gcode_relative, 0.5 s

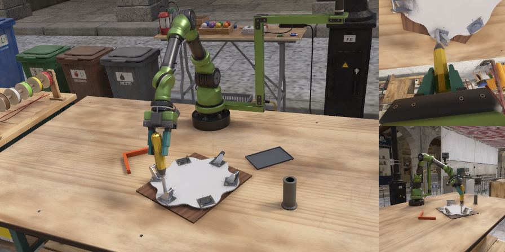R 556 44 184, 56 7 -82, -12 99 0, 34. Camera 1436 589 783, -80 -39 -45, -39 92 -10

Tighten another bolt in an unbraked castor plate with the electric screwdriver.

G91 G1 X0.5 Y0.5 Z-0.6 A0.0 B0.0 C0.0 S0.3
